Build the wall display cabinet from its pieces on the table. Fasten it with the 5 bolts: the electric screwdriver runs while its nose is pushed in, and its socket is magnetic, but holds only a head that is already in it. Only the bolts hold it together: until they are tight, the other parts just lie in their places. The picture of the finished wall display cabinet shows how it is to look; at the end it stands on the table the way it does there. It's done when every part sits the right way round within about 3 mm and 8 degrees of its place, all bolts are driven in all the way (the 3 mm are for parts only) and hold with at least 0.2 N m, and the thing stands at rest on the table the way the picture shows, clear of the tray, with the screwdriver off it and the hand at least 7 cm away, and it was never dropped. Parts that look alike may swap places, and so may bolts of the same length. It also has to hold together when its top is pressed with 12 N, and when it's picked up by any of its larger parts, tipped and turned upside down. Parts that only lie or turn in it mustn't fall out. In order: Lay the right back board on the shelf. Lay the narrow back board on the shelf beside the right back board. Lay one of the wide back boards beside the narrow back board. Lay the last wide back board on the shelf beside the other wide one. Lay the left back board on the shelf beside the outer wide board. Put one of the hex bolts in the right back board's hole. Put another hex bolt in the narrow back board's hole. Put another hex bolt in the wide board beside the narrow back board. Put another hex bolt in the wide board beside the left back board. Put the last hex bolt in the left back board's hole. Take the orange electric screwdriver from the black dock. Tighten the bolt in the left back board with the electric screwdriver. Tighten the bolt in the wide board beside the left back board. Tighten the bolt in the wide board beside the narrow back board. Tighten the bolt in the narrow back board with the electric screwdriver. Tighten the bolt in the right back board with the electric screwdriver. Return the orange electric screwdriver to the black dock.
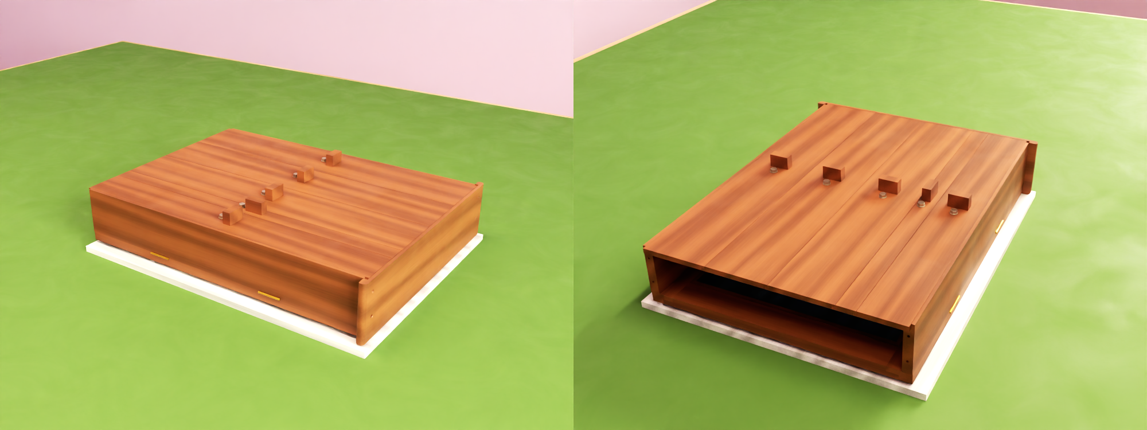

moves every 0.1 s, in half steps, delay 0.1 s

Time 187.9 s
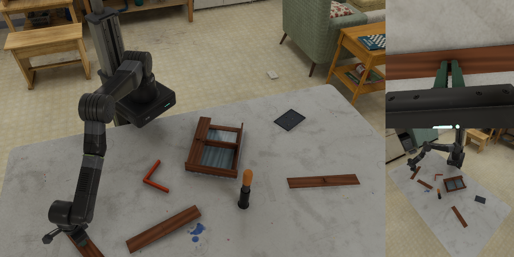C545 R386788390501600500428500570007e414674459

R500470504
R502456508500502500500
R506446520499508498500
R511440537500514496500
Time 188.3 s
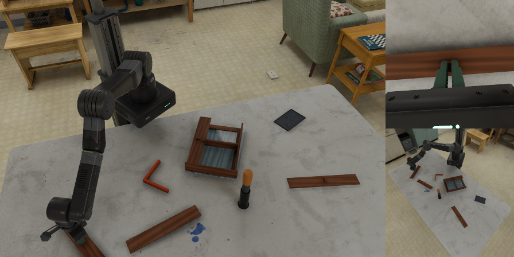C545 R386784390501600500429500570007e414670461

R514442560501522493500
R519448578501530490500
R523456590502534487500
R525460593502536487500
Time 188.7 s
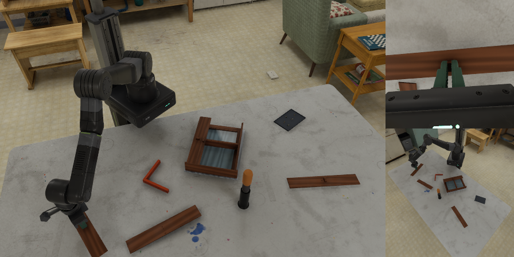C545 R389771402505600500441504581007e415652468

R525466593503538489500
R524472591504540491500
R525476593504540491500
R526478595504542491500
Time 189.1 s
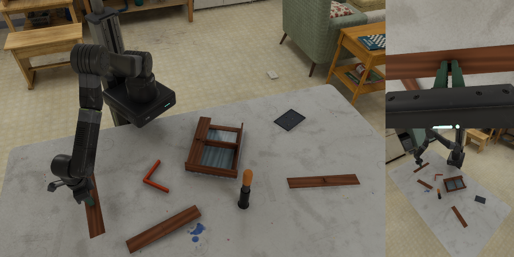C545 R395764422513599498467506594007e415635478

R528484598504542491500
R528490598507544492500
R524494591508540493500
R519498578506534494500
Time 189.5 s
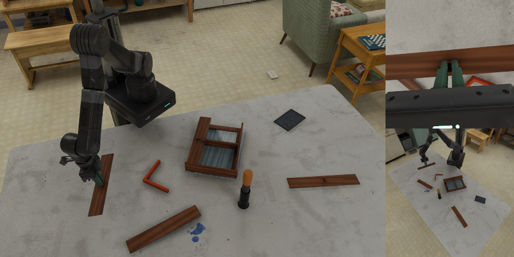C545 R400761441518598496495505600007e415624488

R515500558504526495500
R510500535504516498500
R506500520502508499500
hold
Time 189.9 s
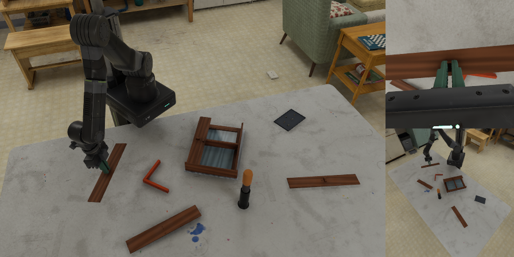C545 R404761456521598496520500598007e416619492

hold
hold
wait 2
B500501500
B502505500
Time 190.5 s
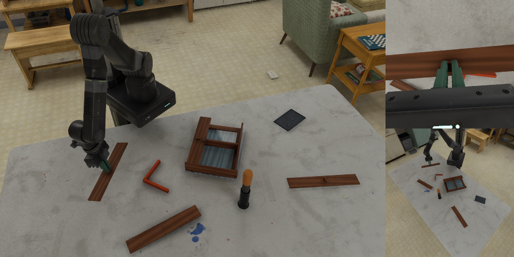C545 R404761457521598496521500598007e416619493

B505512500
B509521500
B512529500
B515536500
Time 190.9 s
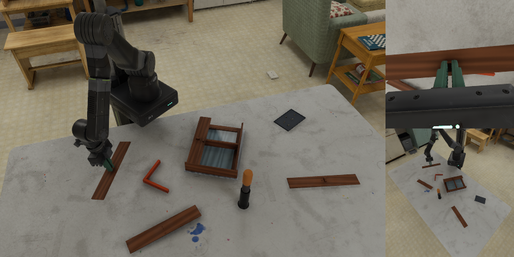C545 R409761459521598496521500598007e421619495

B517542500
B519548500
R501500502 B521553500
B524557500
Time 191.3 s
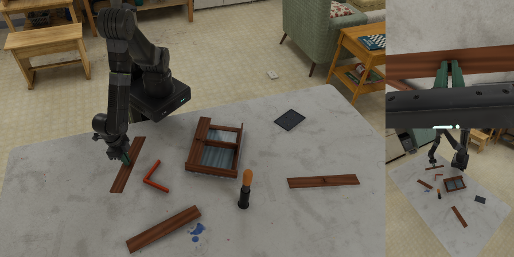C545 R427761467521598496521500598007e438619503

B525560500
B526562500
B526564500
B526565500
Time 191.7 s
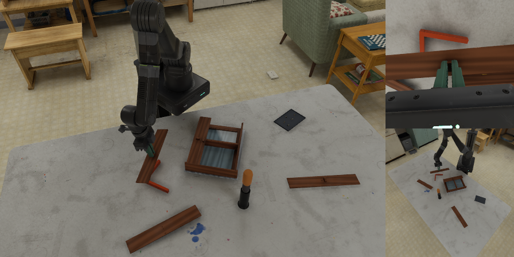C545 R453761478521598496521500598007e464619514

B526564500
B526562500
B525560500
B523556500
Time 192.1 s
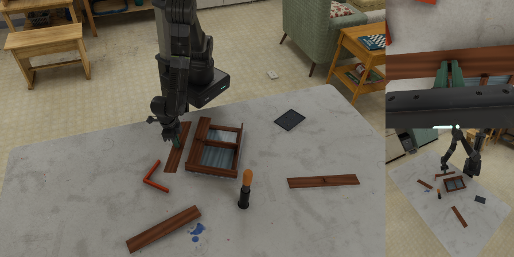C545 R481761491521598496521500598007e492619527

B521551500
B519546500
B516541500
B514534500
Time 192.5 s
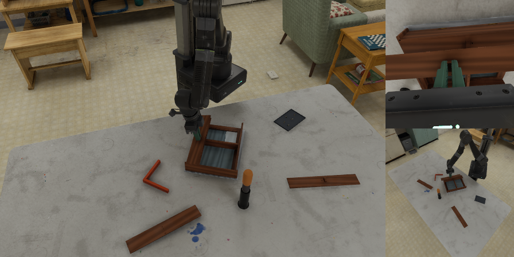C545 R503761501521598496521500598007e514619537

B511527500
B508519500
B504511500
hold
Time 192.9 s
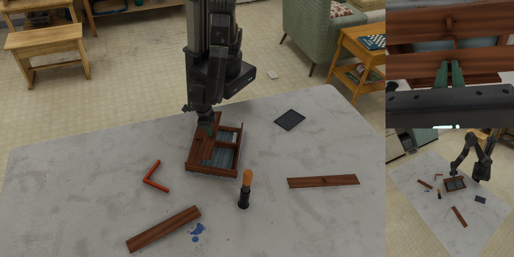C545 R515761506521598496521500598007e526619542

hold
hold
hold
hold
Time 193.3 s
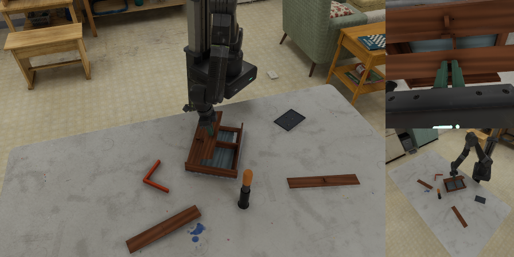C545 R516761507521598496521500598007e527619543

hold
hold
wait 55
R501502502
R499514503
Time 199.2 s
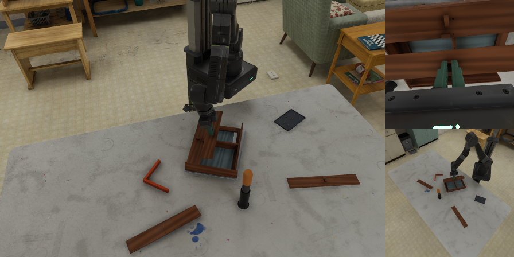C545 R516761507521598496521500598007e527619543

R499528503
R497540504
R497542504
R499532503
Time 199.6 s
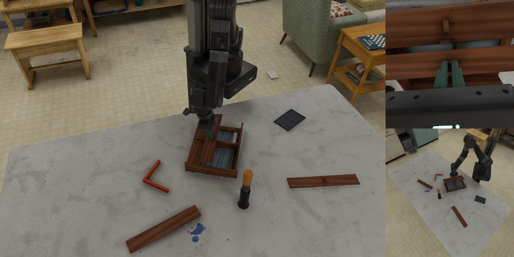C545 R516767507521598496521500598007e526623539

R499520503
R499510503
R498504501
R496502502
